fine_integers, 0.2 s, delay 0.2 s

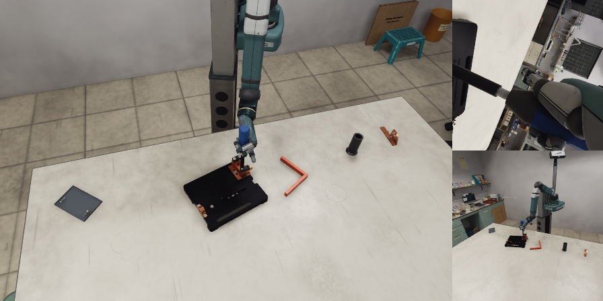R -12 -614 195, -63 -67 -40, 72 -69 2, 0, tips 65 96 79, 21 37 84, 5 28 66. Base. Camera 30 -1312 1047, -6 64 -76, 100 10 0
-1171,-61389,19530,21284,8976,-13850,0,6469,9595,7879,2086,3680,8438,496,2761,6596,0,0,0

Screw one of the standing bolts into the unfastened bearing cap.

-1085,-61348,19384,21313,9000,-13776,0,6452,9529,7988,2126,3647,7398,533,3369,5727,11,0,-2
